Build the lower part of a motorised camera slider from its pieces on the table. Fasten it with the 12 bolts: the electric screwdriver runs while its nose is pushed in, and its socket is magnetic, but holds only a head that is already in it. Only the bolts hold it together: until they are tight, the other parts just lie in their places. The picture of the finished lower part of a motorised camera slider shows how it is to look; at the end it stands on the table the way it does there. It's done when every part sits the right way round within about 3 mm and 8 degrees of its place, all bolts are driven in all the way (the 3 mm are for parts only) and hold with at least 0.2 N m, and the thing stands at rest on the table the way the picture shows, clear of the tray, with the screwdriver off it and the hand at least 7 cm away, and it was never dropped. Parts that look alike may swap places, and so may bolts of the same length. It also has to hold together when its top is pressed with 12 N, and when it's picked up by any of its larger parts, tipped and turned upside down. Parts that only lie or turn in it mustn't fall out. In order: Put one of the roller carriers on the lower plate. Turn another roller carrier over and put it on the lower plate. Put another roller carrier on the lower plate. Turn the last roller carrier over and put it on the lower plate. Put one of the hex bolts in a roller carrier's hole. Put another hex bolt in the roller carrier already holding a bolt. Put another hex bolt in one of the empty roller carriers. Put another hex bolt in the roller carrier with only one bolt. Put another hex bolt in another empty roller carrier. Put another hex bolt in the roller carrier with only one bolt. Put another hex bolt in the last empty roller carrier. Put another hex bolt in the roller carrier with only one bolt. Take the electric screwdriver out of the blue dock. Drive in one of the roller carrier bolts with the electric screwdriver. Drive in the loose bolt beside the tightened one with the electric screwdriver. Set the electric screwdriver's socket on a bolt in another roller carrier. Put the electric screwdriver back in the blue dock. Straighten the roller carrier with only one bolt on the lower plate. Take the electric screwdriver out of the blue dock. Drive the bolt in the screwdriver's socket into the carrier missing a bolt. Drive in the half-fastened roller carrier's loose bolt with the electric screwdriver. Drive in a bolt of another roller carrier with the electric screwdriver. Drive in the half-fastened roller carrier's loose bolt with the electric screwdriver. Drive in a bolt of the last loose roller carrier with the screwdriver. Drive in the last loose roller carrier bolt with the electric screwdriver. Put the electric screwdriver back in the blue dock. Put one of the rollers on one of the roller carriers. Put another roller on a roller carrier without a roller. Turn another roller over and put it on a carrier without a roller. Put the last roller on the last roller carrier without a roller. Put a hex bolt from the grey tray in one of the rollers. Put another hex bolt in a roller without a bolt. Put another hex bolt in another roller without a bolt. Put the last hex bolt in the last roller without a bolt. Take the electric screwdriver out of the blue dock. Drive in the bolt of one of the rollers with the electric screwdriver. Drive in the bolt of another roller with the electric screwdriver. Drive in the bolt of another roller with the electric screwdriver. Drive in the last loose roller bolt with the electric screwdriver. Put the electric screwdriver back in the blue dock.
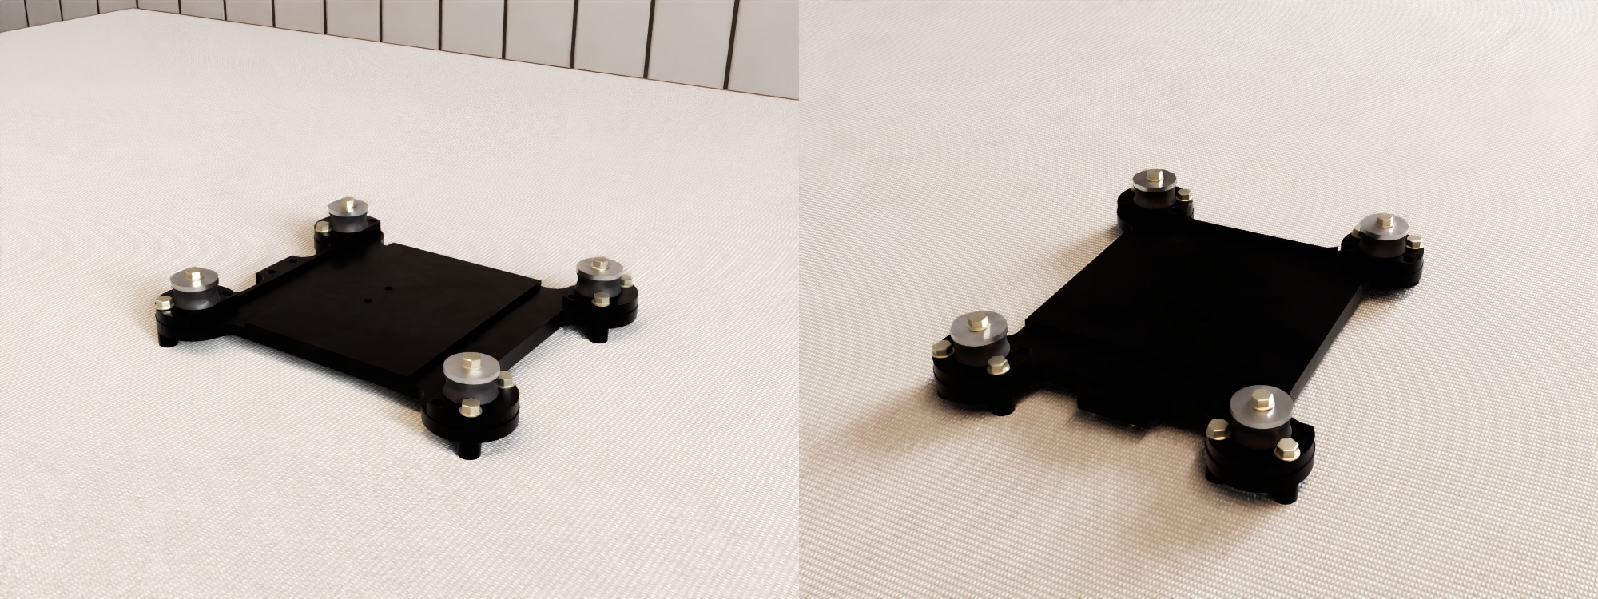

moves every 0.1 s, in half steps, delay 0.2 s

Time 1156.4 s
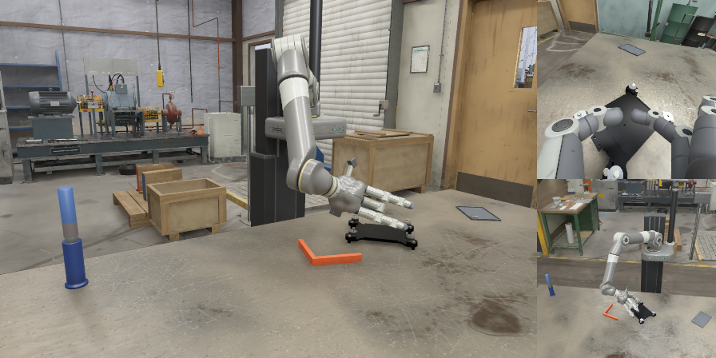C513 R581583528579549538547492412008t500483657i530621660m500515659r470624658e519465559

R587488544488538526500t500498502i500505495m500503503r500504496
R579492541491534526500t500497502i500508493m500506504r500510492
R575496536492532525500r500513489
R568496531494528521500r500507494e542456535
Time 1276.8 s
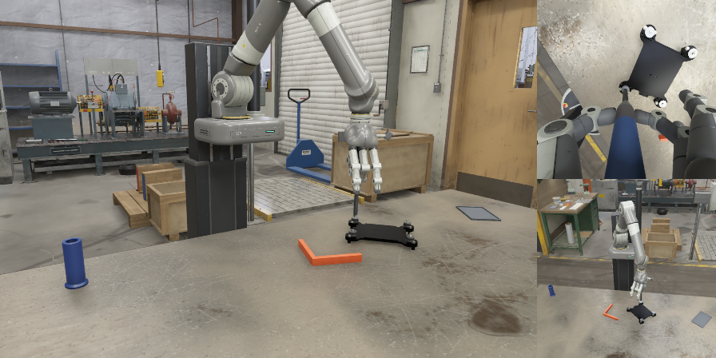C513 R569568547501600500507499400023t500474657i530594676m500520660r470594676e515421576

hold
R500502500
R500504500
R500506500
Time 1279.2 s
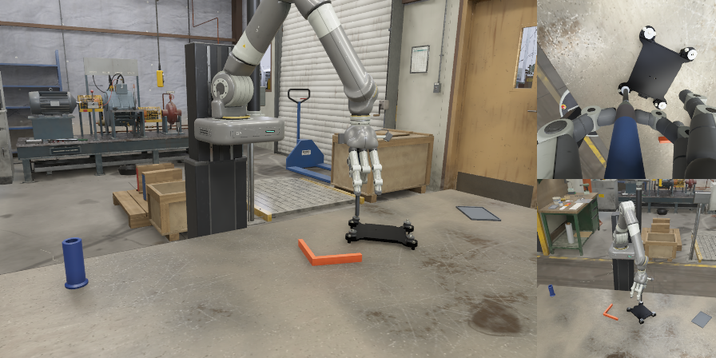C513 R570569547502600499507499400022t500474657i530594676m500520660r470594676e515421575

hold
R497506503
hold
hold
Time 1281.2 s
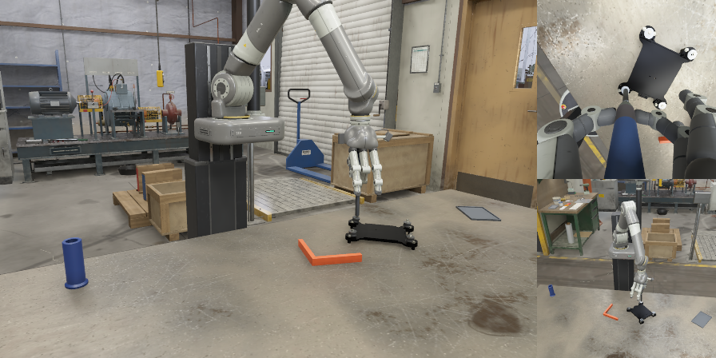C513 R570569547502600499507499400022t500474657i530594676m500520660r470594676e517421578

hold
hold
R497504503
R497498503
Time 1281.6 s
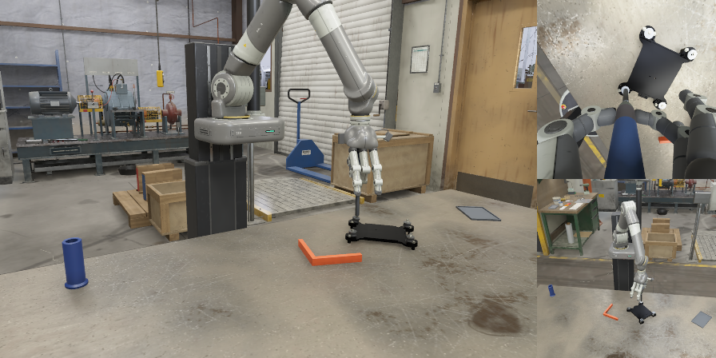C513 R570569547502600499507499400022t500474657i530594676m500520660r470594676e517421578

R495496504
R494498502
R497498500
hold
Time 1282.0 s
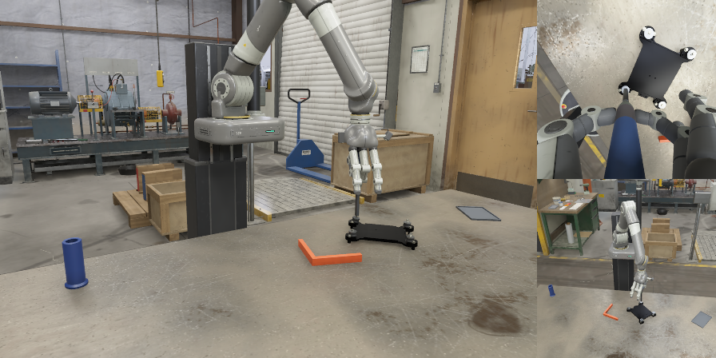C513 R569568547502600499507499400022t500474657i530594676m500520660r470594676e516420578

R500500500
hold
hold
R498494501
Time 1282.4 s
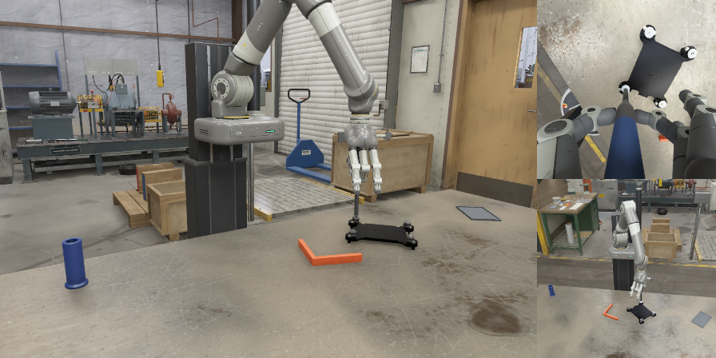C513 R569568547502600499507499400022t500474657i530594676m500520660r470594676e516420578

R498486501
R500482500
R500482500
R502484499
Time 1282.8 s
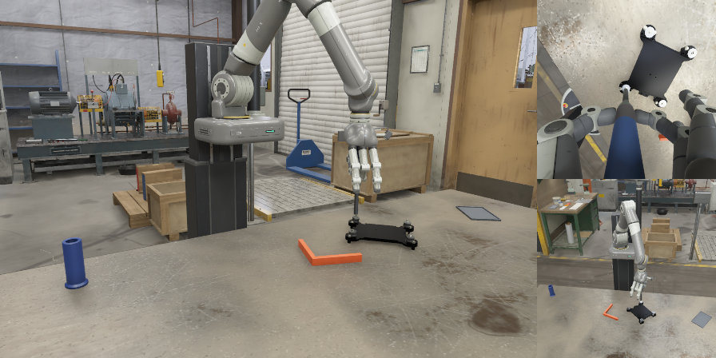C513 R569567548501600499506499400022t500474657i530594676m500520660r470594676e515420578

R500488500
R500494500
hold
hold
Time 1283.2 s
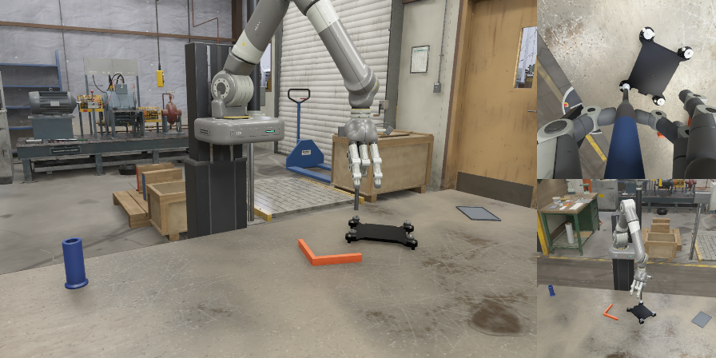C513 R569564548501600499506499400022t500474657i530594676m500520660r470594676e514418579

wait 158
R502498499
R509502495
R518506493501500502500
R521508490
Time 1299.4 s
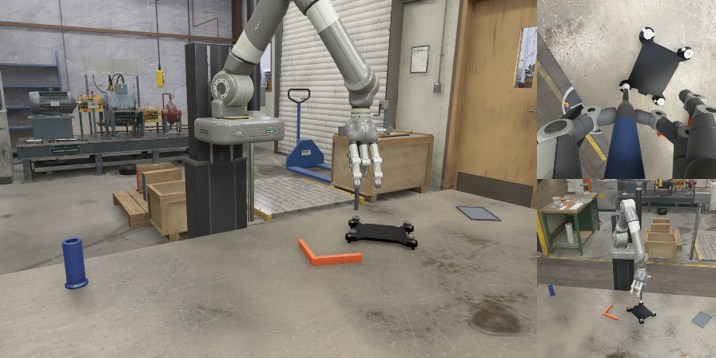C513 R570564547501600499507499400022t500474657i530594676m500520660r470594676e514419579

R518508490
R509510495
R502510499500500500500
R498510501
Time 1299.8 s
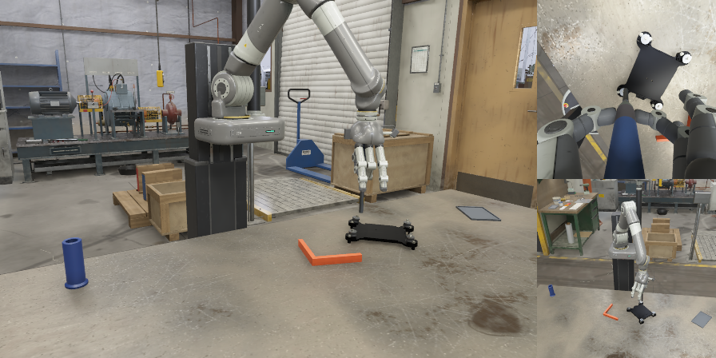C513 R573566545500600500507500400022t500474657i530594676m500520660r470594676e517422577

R500510500
hold
hold
hold
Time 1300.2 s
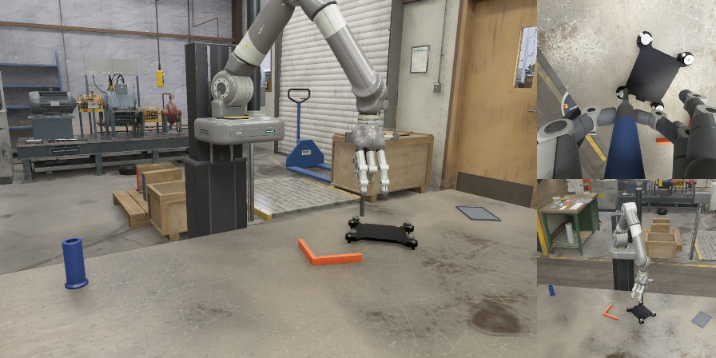C513 R574569545500600500507500400022t500474657i530594676m500520660r470594676e519423576

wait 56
R498498501
hold
R496498501
R496498501
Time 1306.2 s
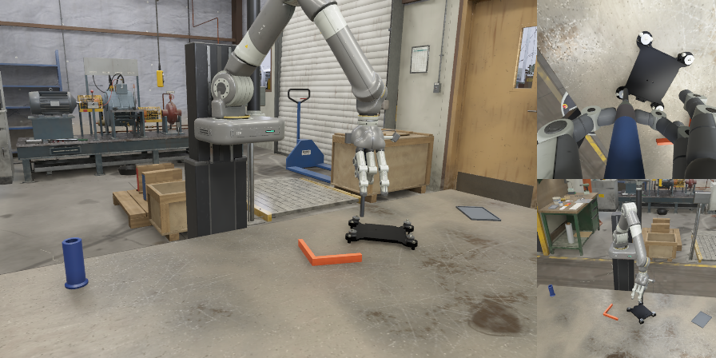C513 R574569545500600500507500400022t500474657i530594676m500520660r470594676e519423576

R496498501
R497498503
R497498503
hold
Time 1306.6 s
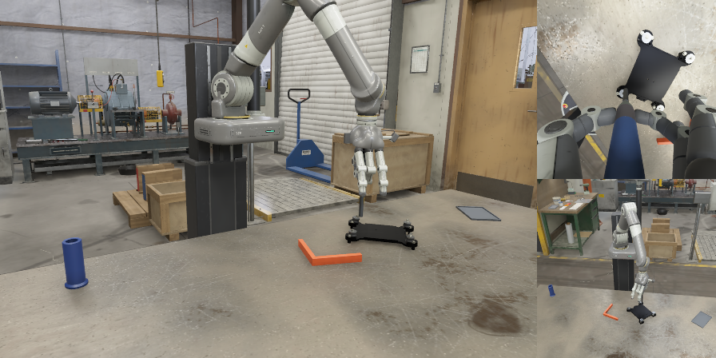C513 R573569546500600500507500400022t500474657i530594676m500520660r470594676e519423577

R496498501
hold
R496498501
hold
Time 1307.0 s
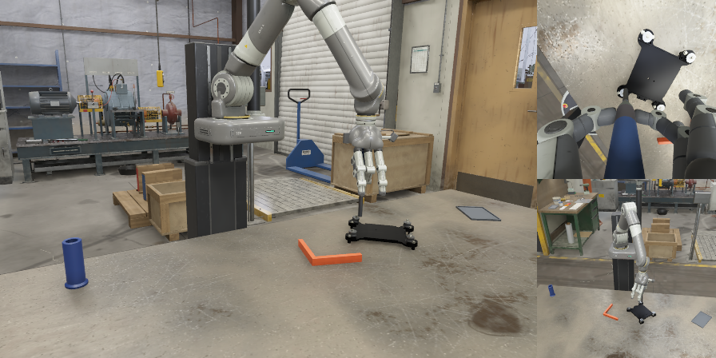C513 R572569546500600500507500400022t500474657i530594676m500520660r470594676e519422577

R496498501
hold
hold
R497500503
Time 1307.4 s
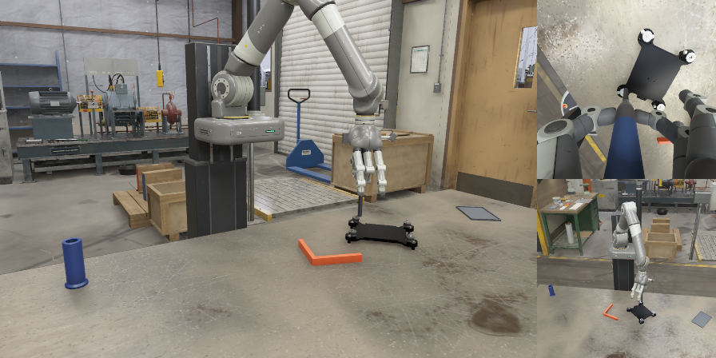C513 R572569546501600500507500400023t500474657i530594676m500520660r470594676e518422577

hold
R498498501
hold
hold
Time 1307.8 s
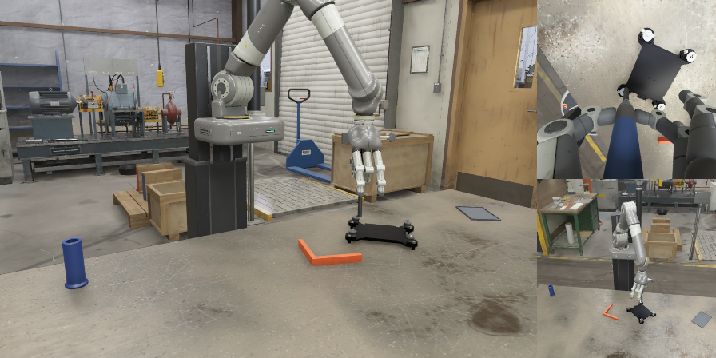C513 R571569546501600500507500400022t500474657i530594676m500520660r470594676e518422577

hold
hold
hold
hold
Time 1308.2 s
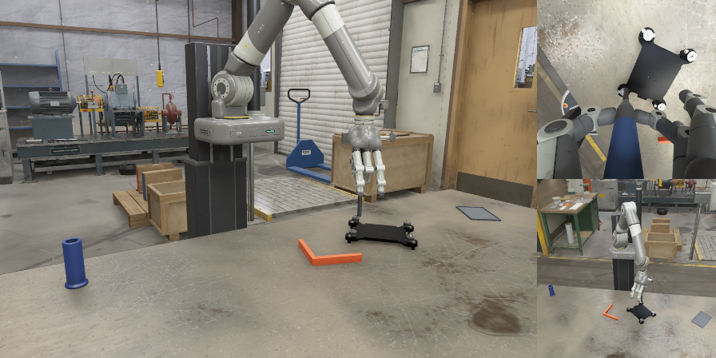C513 R571569546500600500507500400022t500474657i530594676m500520660r470594676e518422577

hold
hold
hold
hold
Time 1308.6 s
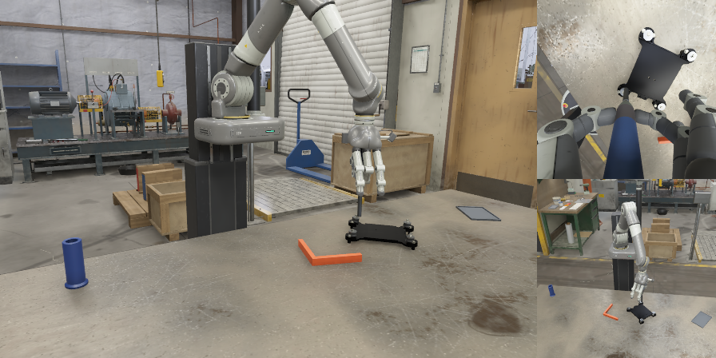C513 R572569546500600500507500400022t500474657i530594676m500520660r470594676e518422577

hold
hold
hold
hold
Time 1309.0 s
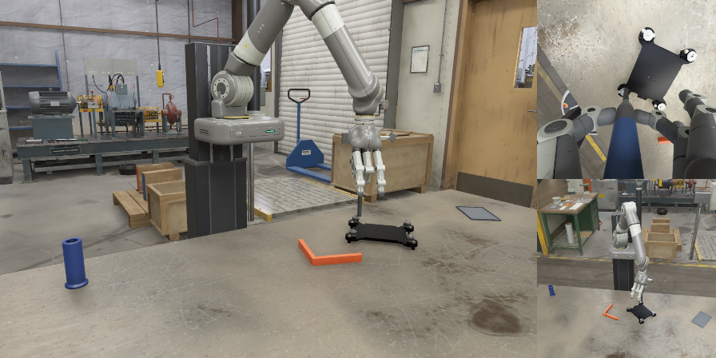C513 R572569546500600500507500400022t500474657i530594676m500520660r470594676e518422577

hold
hold
hold
hold
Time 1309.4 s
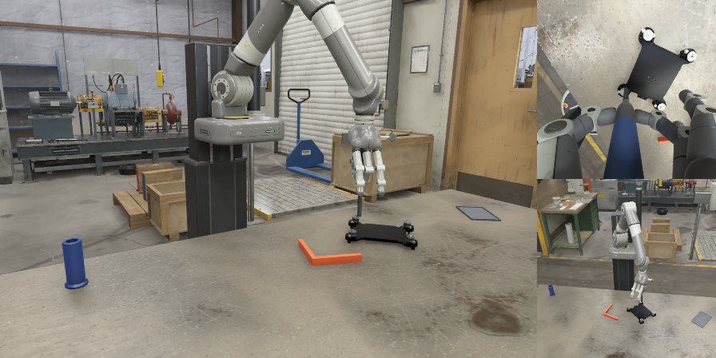C513 R572569546500600500507500400022t500474657i530594676m500520660r470594676e518422577

hold
hold
hold
hold
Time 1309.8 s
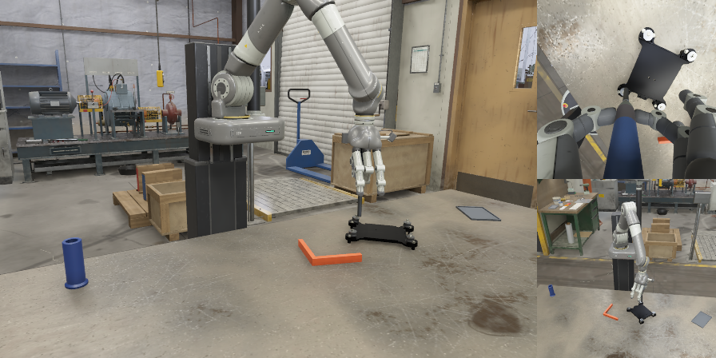C513 R572569546500600500507500400022t500474657i530594676m500520660r470594676e518422577

hold
hold
hold
hold
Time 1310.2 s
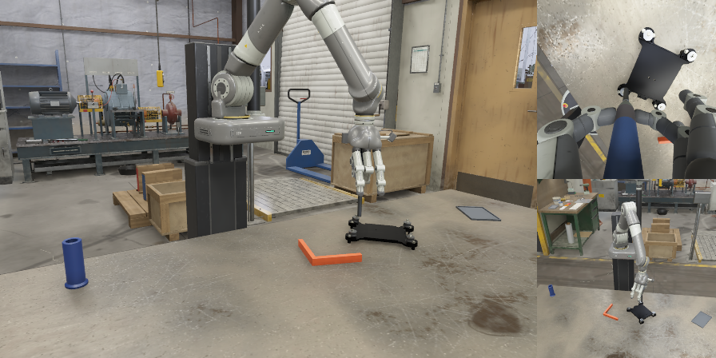C513 R572569546500600500507500400022t500474657i530594676m500520660r470594676e518422577

hold
hold
hold
hold
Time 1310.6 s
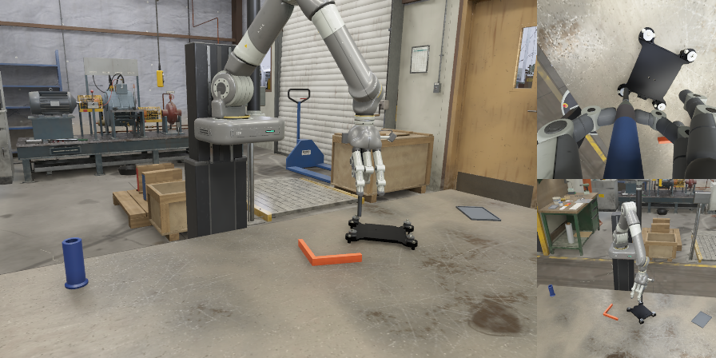C513 R572569546500600500507500400022t500474657i530594676m500520660r470594676e518422577

hold
hold
hold
hold
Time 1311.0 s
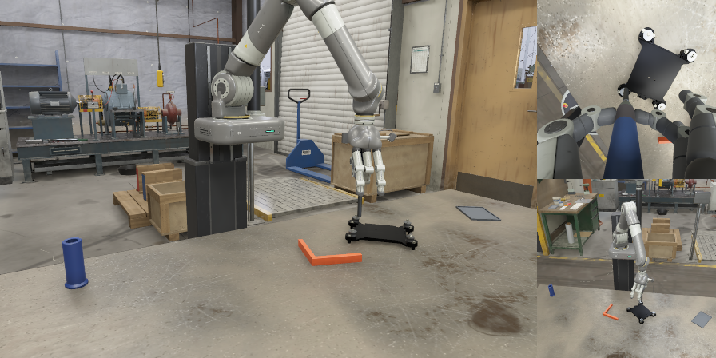C513 R572569546500600500507500400022t500474657i530594676m500520660r470594676e518422577

hold
hold
hold
hold
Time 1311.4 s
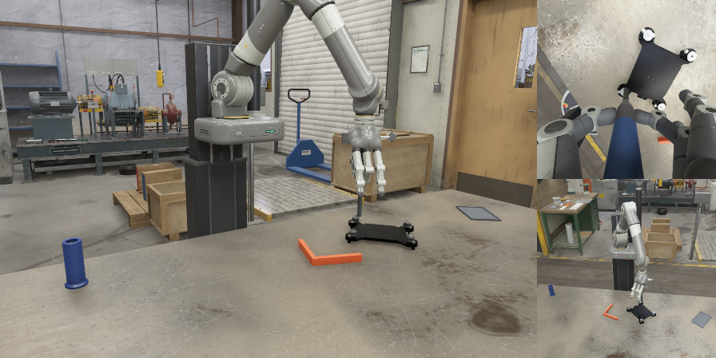C513 R572569546500600500507500400022t500474657i530594676m500520660r470594676e518422577

hold
hold
hold
hold
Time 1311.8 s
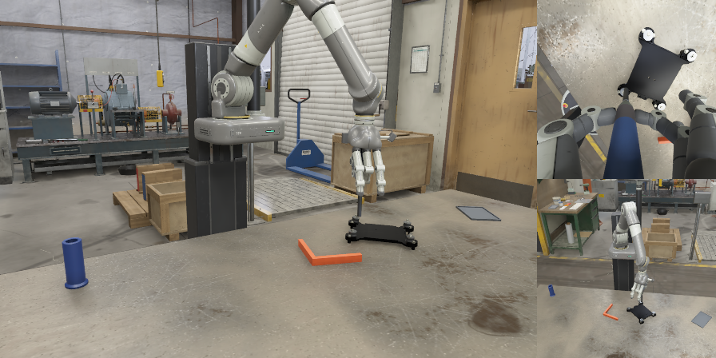C513 R571569546500600500507500400022t500474657i530594676m500520660r470594676e518422577

hold
hold
hold
hold
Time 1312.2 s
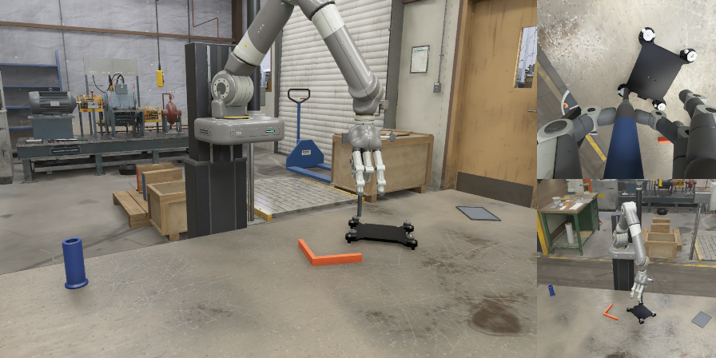C513 R571569546500600500507500400022t500474657i530594676m500520660r470594676e518422577

hold
hold
hold
hold
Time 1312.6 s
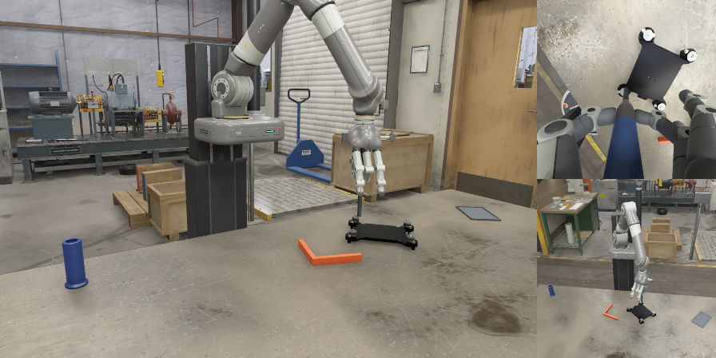C513 R572569546500600500507500400022t500474657i530594676m500520660r470594676e518422577

hold
hold
hold
hold
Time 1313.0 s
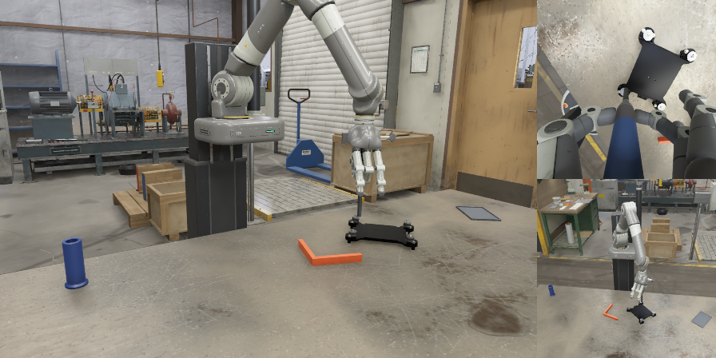C513 R572569546500600500507500400022t500474657i530594676m500520660r470594676e518422577

hold
hold
hold
hold
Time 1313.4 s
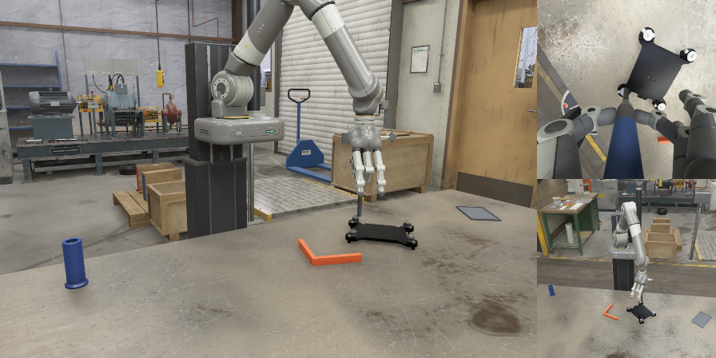C513 R571569546500600500507500400022t500474657i530594676m500520660r470594676e518422577

hold
hold
hold
hold
